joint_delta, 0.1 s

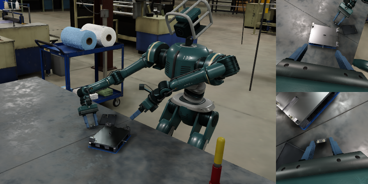R joints 39 43 -37 68 -93 76 -73, 535 -287 20, 13 56 -82, 97 -23 0, 47. L joints -65 144 51 100 132 -26 -35, 518 60 208, 24 -62 -74, -94 -35 0, 90. Torso joints 372. Base. Camera 1496 991 816, -68 -65 -34, -70 72 3

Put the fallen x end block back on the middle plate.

R562495416549377544624500
